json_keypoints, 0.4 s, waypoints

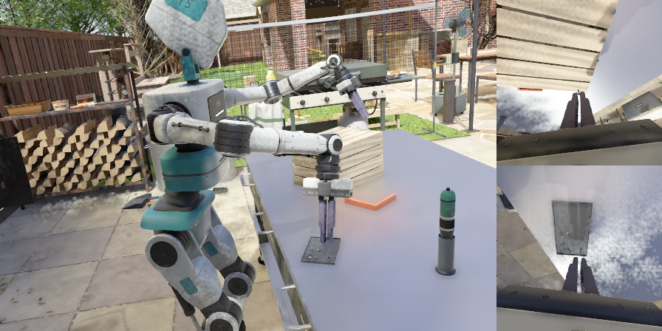R 496 -297 830, -6 -27 -96, 97 -22 0, 7. L 650 426 1024, 45 -17 -88, 37 93 1, 6. Base. Camera 546 -1351 1380, -22 93 -29, 97 20 -11
{"right": {"points": [503.5, -263.9, 945.6, 482.6, -293.7, 830.5, 509.2, -299.8, 830.5]}, "left": {"points": [596.3, 445.6, 1129.1, 654.9, 437.6, 1023.9, 645.1, 413.4, 1023.5]}, "base": [0.0, 0.0, 0.000]}

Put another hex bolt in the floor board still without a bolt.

{"right": {"points": [502.9, -266.3, 912.3, 480.1, -302.9, 799.4, 508.1, -309.3, 799.5]}, "left": {"points": [602.5, 481.4, 1094.2, 665.5, 478.4, 991.6, 661.2, 458.8, 991.5]}}
